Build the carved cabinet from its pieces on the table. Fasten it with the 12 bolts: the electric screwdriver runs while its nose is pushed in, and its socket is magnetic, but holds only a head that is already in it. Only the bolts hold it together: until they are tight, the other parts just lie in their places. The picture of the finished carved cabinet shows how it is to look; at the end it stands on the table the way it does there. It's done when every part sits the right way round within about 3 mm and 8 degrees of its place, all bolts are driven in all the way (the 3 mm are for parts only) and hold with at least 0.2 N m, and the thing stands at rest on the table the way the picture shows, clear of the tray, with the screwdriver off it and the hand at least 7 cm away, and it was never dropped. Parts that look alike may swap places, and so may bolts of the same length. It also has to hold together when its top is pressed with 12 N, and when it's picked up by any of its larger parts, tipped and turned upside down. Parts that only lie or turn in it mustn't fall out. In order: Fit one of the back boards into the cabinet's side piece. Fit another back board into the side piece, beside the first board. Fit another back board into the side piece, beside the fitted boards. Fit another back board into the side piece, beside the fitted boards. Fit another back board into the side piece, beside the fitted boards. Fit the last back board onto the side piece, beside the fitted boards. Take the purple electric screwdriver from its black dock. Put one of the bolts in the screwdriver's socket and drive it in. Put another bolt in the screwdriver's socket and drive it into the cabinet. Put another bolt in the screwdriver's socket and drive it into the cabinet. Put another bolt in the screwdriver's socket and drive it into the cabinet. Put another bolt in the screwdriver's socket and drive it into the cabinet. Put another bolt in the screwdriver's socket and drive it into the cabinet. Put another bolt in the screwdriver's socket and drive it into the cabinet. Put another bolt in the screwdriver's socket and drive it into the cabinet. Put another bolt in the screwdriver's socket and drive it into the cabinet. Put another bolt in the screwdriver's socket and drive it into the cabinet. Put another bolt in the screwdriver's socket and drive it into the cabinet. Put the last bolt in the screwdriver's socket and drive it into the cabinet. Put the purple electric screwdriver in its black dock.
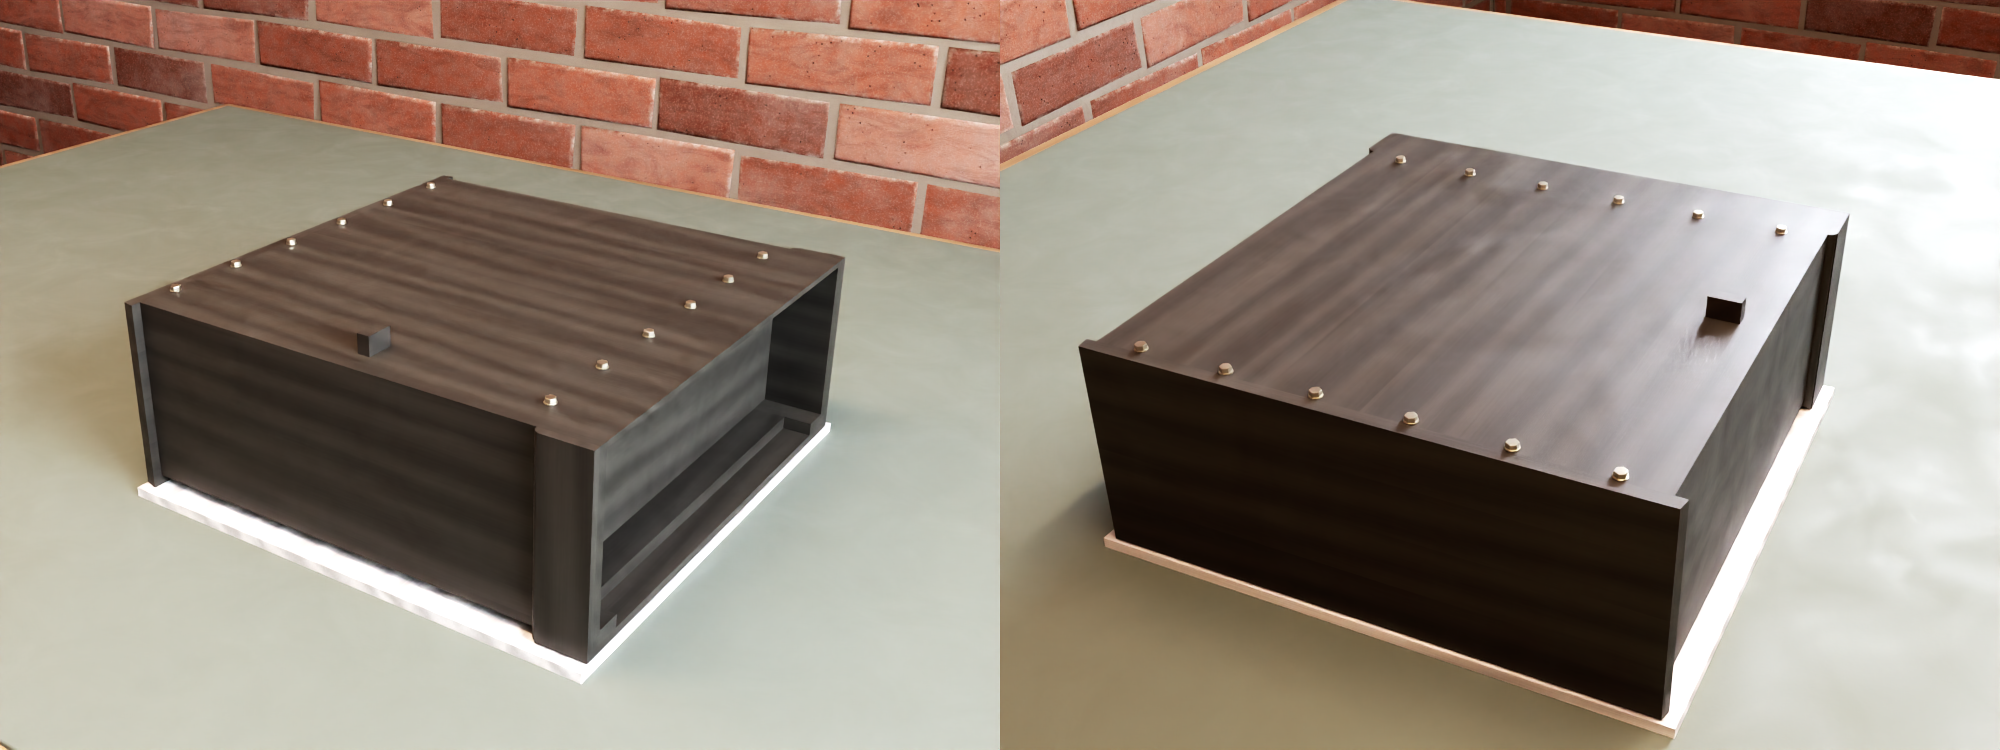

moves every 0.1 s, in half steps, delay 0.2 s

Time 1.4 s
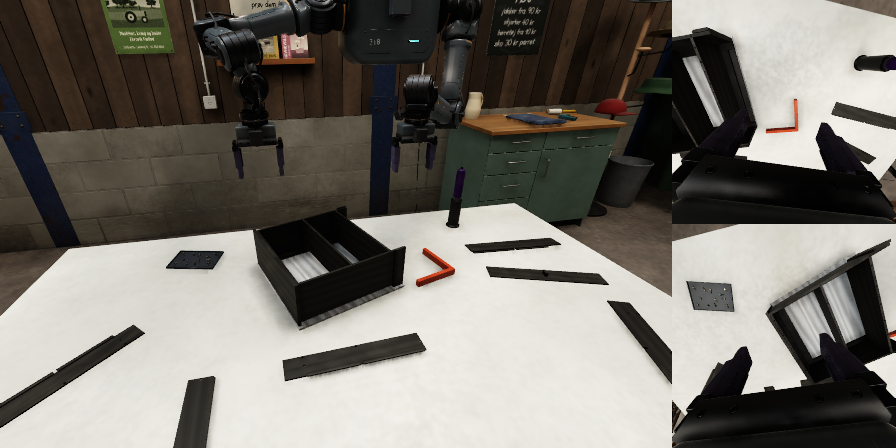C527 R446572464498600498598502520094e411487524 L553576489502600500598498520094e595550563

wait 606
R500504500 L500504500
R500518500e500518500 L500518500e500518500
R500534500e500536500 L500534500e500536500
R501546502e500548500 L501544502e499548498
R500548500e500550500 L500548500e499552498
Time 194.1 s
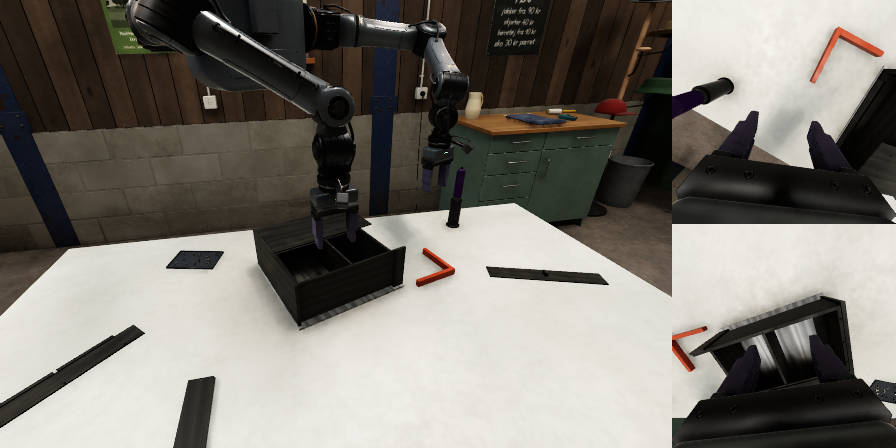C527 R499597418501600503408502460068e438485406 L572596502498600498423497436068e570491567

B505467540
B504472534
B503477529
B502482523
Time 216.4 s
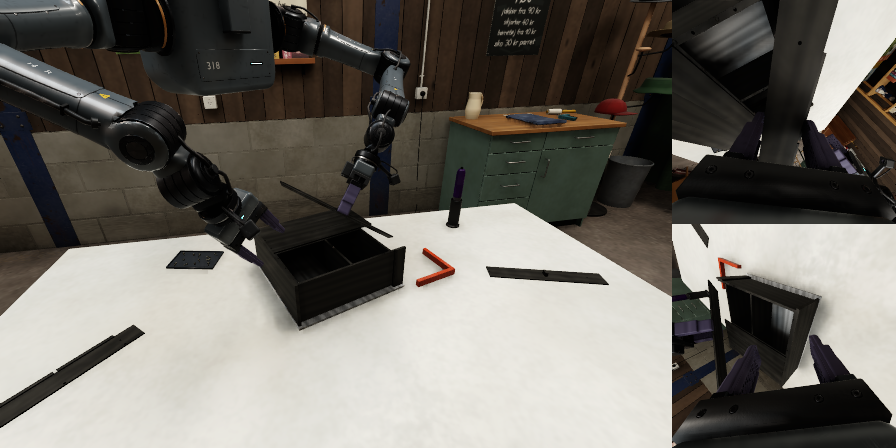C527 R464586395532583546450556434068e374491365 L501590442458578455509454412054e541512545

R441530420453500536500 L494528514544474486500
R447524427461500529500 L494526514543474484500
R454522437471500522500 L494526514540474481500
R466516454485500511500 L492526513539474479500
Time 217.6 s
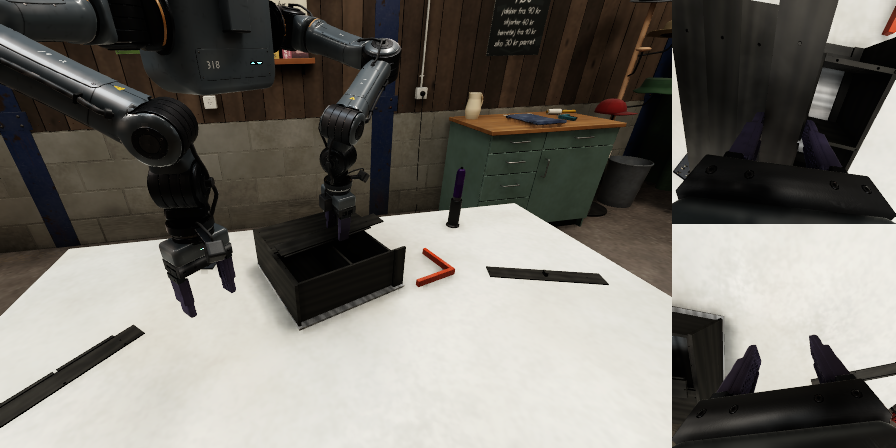C527 R444596369500600503440502420068e381486363 L498608450498599513551512415054e527505499

L499506498
L501504497
L500506500
hold
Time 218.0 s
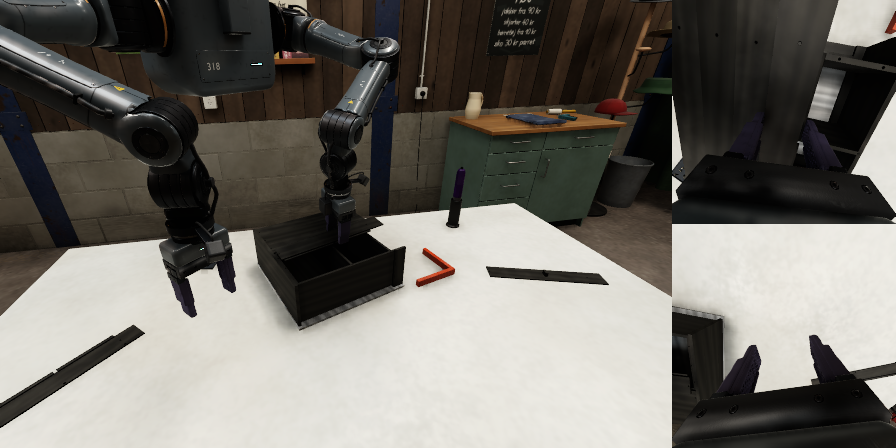C527 R444596369500600503440502420068e380487363 L498610450498599513551512415054e527505497

hold
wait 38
L499502498
L499504498
L500504500
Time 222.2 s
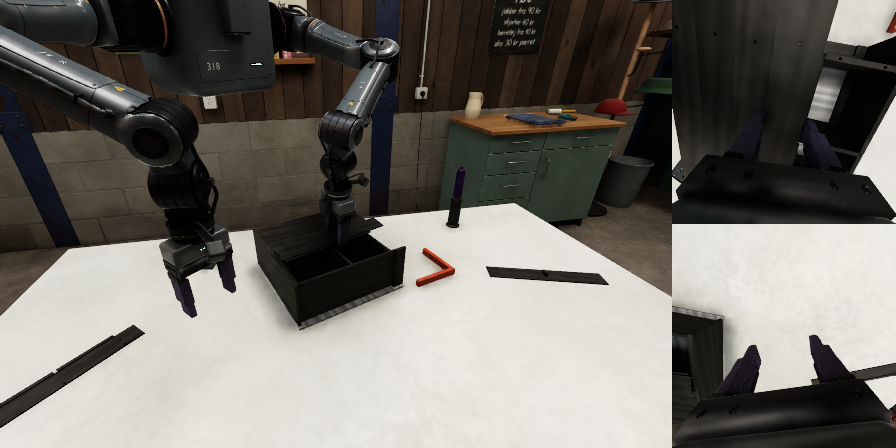C527 R444596369500600503440502420068e380487363 L498610450498599513551512415054e527505497

L500504500
L497504499
hold
L495500497
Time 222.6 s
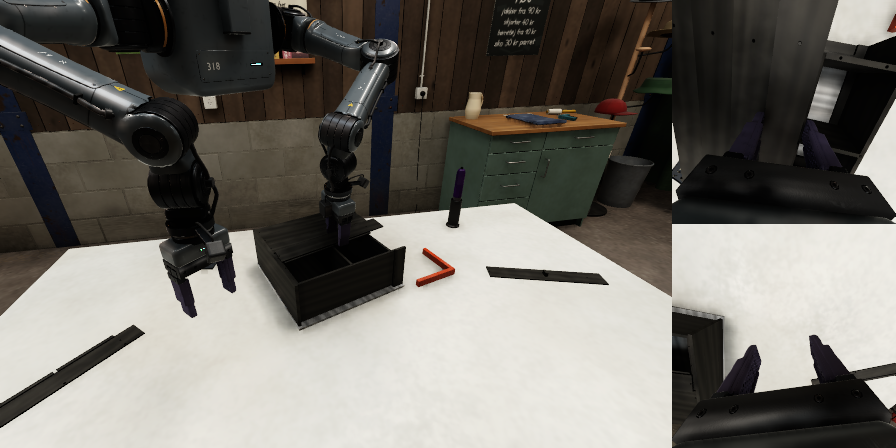C527 R444596369500600503440502420068e380487363 L498611450498599513551512415054e526506497

L495500497
L495502497
hold
R498500501 L495504497499500503500
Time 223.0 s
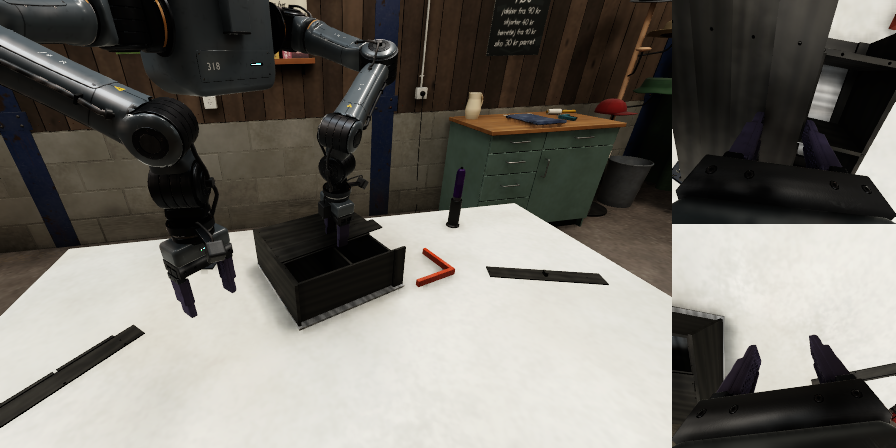C527 R444596369500600503440502420068e380487363 L497612449498599513551512415054e526506496

L495506497
L495506497499500503500
L497504497499500503500
L497504499499500503500
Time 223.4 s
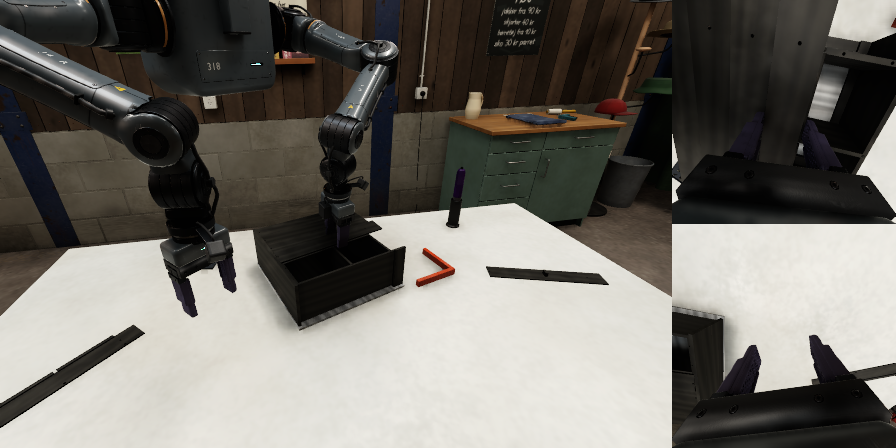C527 R444596369500600503440502420068e380487363 L497612449497599512551512415054e526507497

L497504499497500503500
hold
L499500498
hold
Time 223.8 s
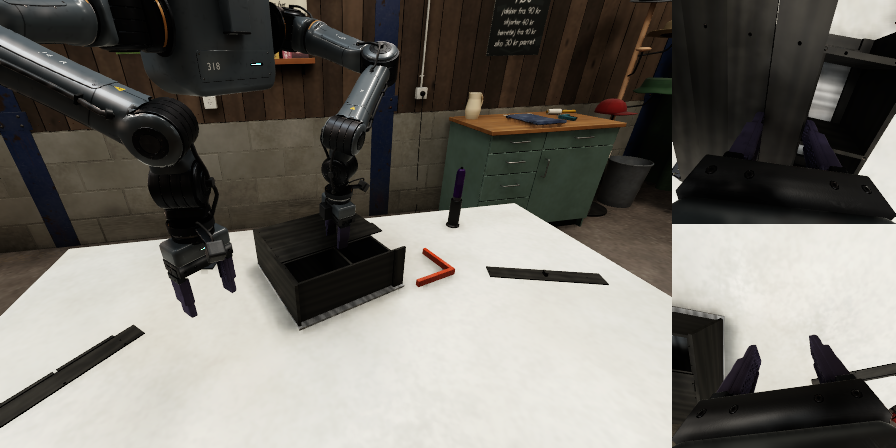C527 R444596369500600503440502420068e380487363 L497613449495599511550512414054e527507498

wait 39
L500500500500500500515
L500500500500500500505
hold
hold
L500500500
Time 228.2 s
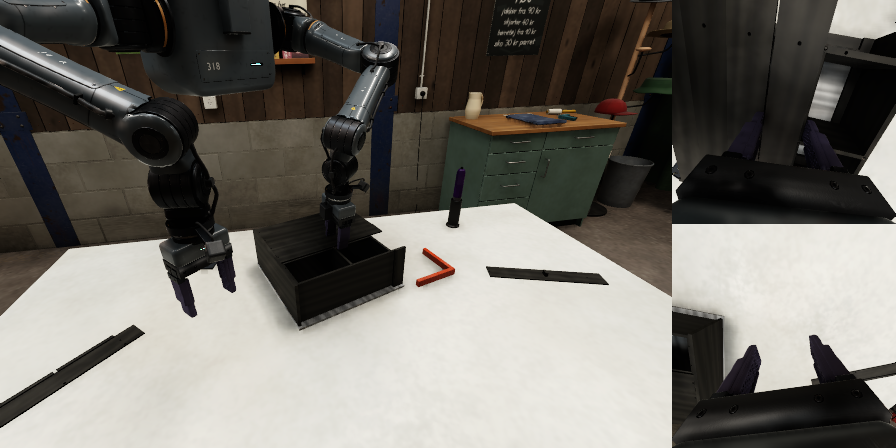C527 R444596369500600503440502420068e380487363 L497613449495599511550512414063e527507498

hold
hold
L499500503
L497500505
L497500505
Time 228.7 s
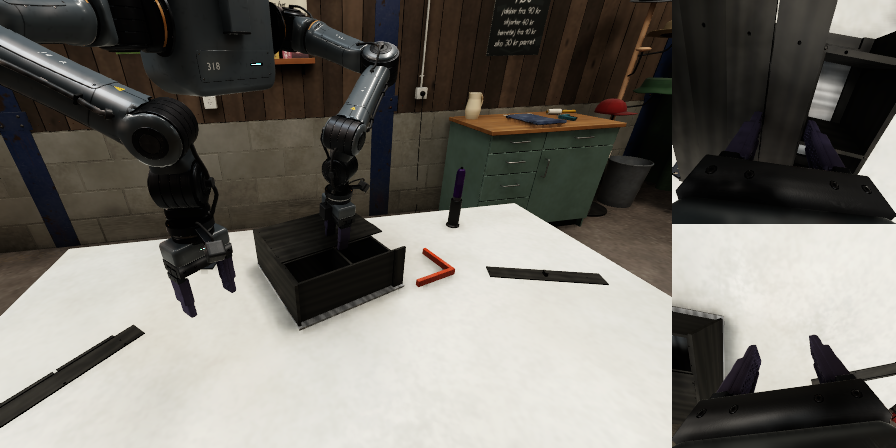C527 R444596369500600503440502420068e380487363 L497613449495599511550512414059e527507498

L499500504
L499500503
hold
hold
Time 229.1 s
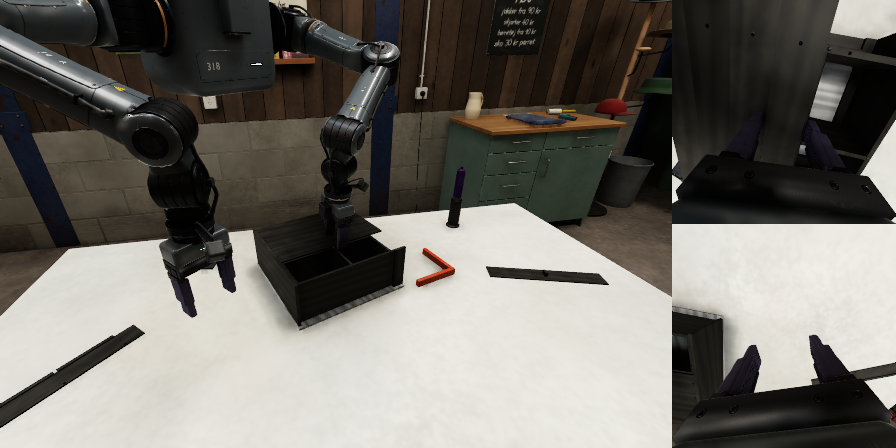C527 R444596369500600503440502420068e380487363 L496613450495599511550512414059e527507499

hold
R500500500 L499500498
L501500497
L503500497
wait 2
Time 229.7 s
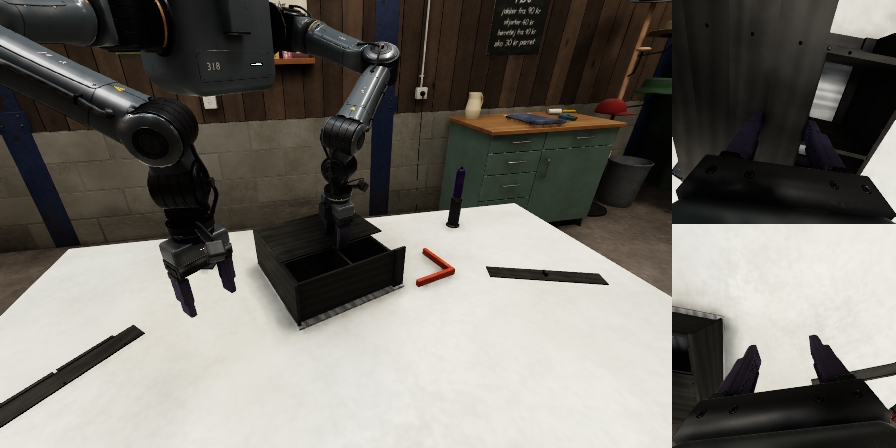C527 R444596369500600503440502420068e380487363 L496613450495599511550512414059e527507499

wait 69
R500500500500500500504 L500500500500500500510
R487506500 L500486500
R468514498500502500500 L500466500
R444522495500512500500 L511454515
R429528494500522500500 L526450536498500501500
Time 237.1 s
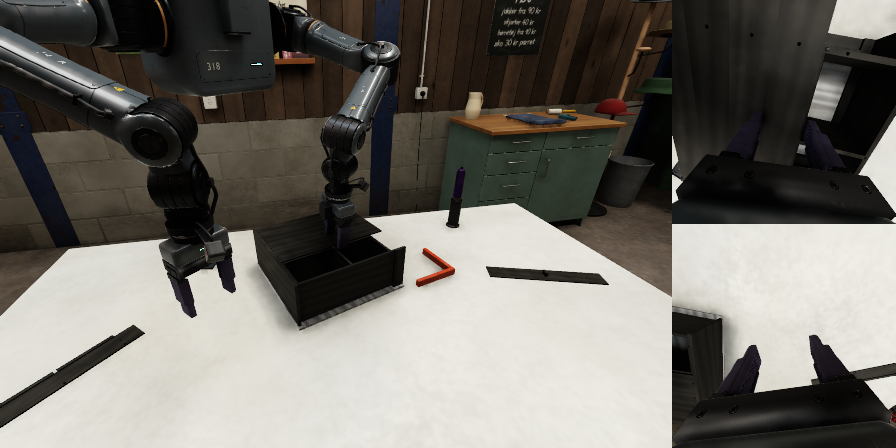C527 R443597369500600502440502420068e379487364 L497612450495599511550512414059e527507499

R417536496500534500500 L544456557497500499500
R411540497500544500500 L557470572497500499500
R404540495500550500500 L561484577496500499500e545472588
R403540494500550500500 L562490581495500497500
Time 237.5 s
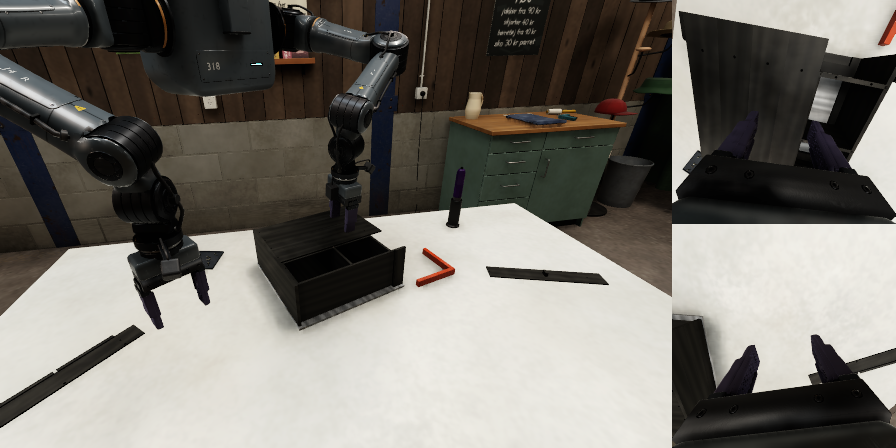C527 R430602367501600502430502428072e367489366 L501603455495599509550511414069e535500508

R403540494500550500500 L562492581497500497500
R405538493500550500500 L562492581497500499500
R405540493500550500500 L563494583496500499500
R406540495500550500500 L562494581495500497500e510478602
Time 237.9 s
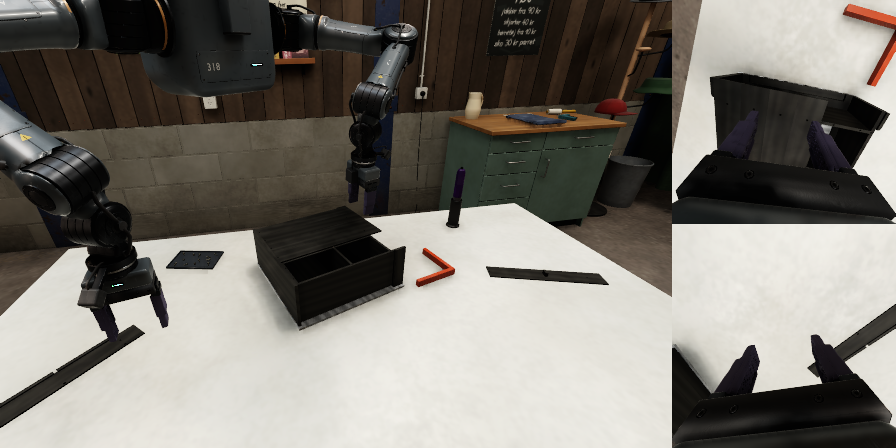C527 R407612365501600502407502464072e352490371 L516599475497600506551506414069e544495529

R406540495500552500500 L562494581495500497500
R405540493500550500500 L561496579495500497500
R405542493500550500500 L562496581497500497500
R407544492500550500500 L563494578497500497500
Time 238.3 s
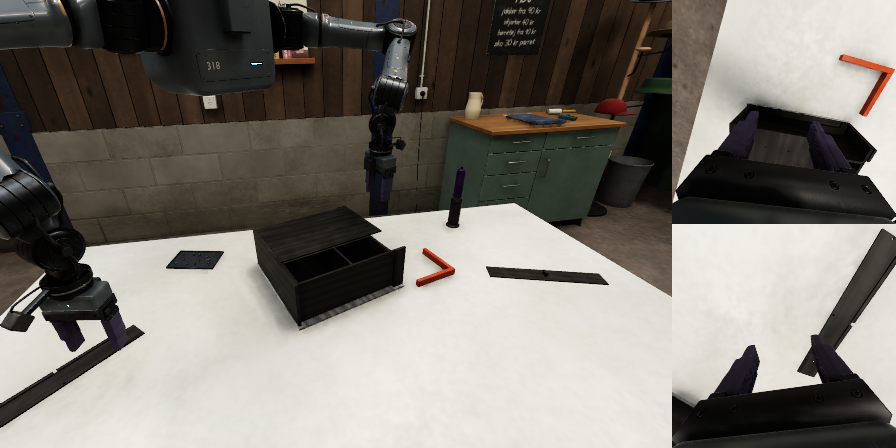C527 R388620364502600502400502498072e343489376 L528597491499600502551503414069e546491552

R411546491500546500500 L557494572497500497500e482484580
R415550492498542501500 L550496564497500499500
R433548494498530501500 L539496548
R459542497500514500500 L526498536
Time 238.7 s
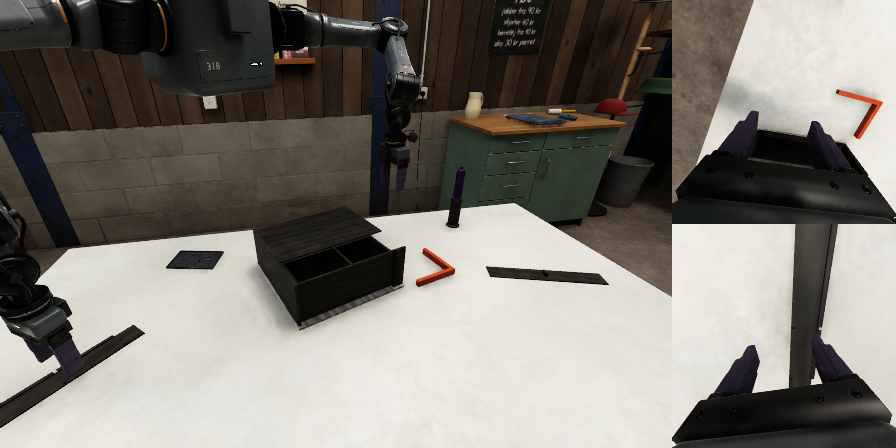C527 R364631361502600501408502540072e340491378 L543596511501600499551499414069e542488573

R482534495500506500500 L516500518
R493526498e514522498 L506500506
R498518501
R497514503
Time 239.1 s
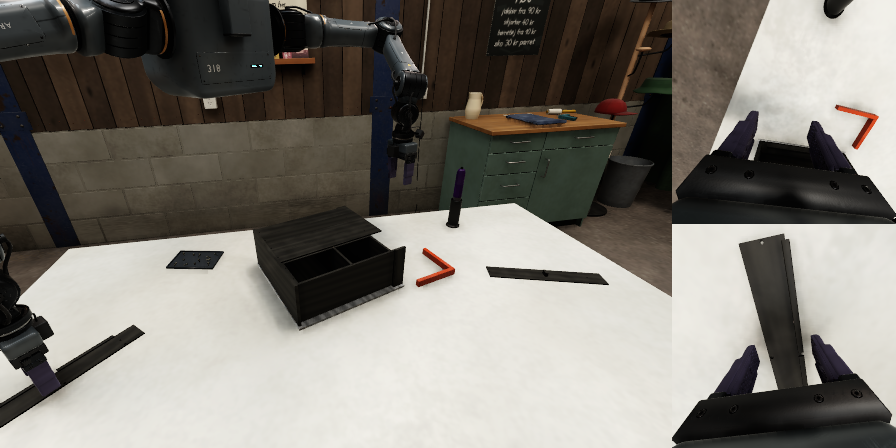C527 R354641360502600500416502553072e345497375 L550595519501600498550498414069e539487581

R503512497
R501508497
R502506499
R500506500
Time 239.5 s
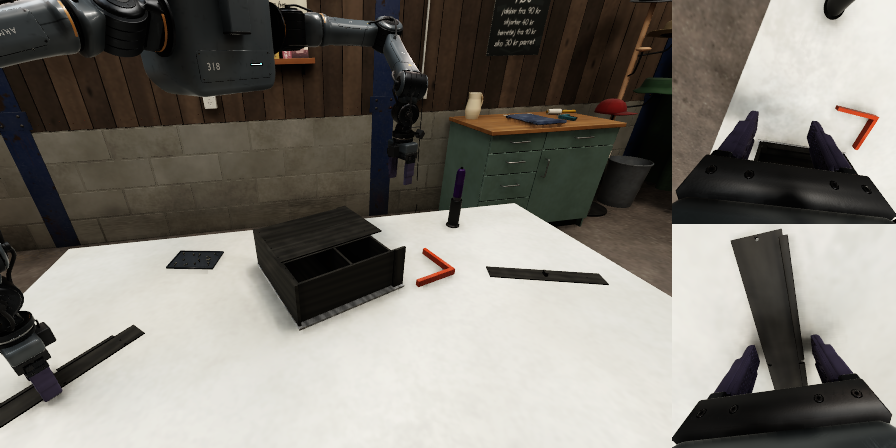C527 R353644360502600500416502554072e347500375 L550596519501600498550498414069e539486580

hold
hold
hold
hold
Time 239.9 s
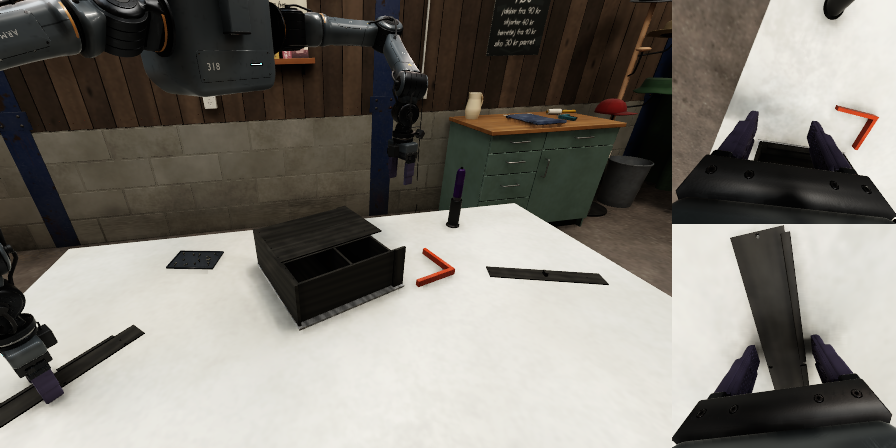C527 R353645360502600500416502553072e348501375 L550595519501600498550498414069e539486580

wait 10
R500502500500500500470
hold
hold
hold
hold
hold
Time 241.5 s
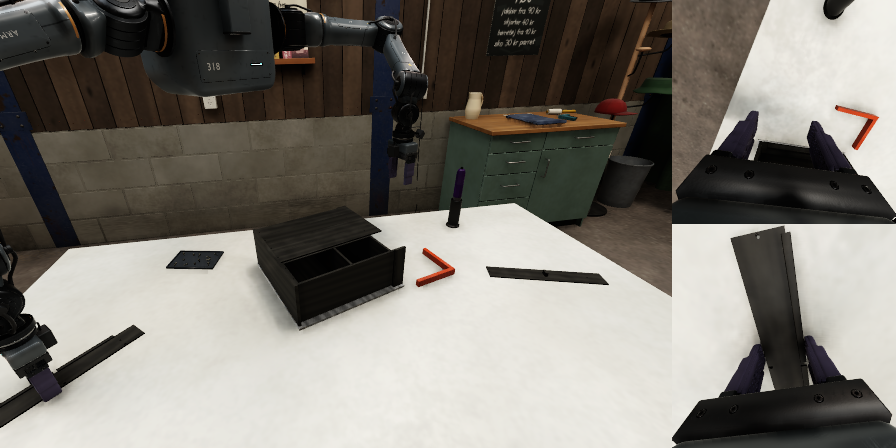C527 R354645359502600500415502553054e348501375 L550595519501600498550498414069e539486580

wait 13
R498500501
R499484503
R501462502
R514442506501502497500
R533432517505506496500
